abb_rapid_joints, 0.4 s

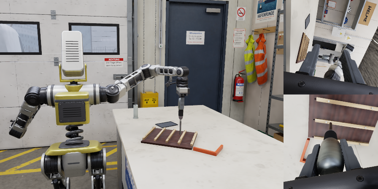R joints 132 51 54 90 65 91 131, -67 -627 990, 0 0 -100, 98 -17 0, 35. L joints 22 29 -10 111 -65 71 35, 399 73 971, 0 -100 0, 0 0 100, 40. Torso joints 309. Base. Camera -1332 -133 1301, 97 -19 -17, -19 -98 0
T_ROB_R: MoveAbsJ [131.9,51.2,54.3,89.9,65.4,90.7,130.7], vmax, fine, tool0;
T_ROB_R: g_MoveTo 35.2;
T_ROB_L: MoveAbsJ [21.7,29.4,-10.5,110.6,-64.9,71.4,35.4], vmax, fine, tool0;
T_ROB_L: g_MoveTo 40.0;
Set_torso [308.9];
Set_base [0.0,0.0,0.0];

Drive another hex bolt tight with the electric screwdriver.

T_ROB_R: MoveAbsJ [132.1,51.5,54.1,90.4,65.5,90.4,130.0], vmax, fine, tool0;
T_ROB_R: g_MoveTo 25.2;
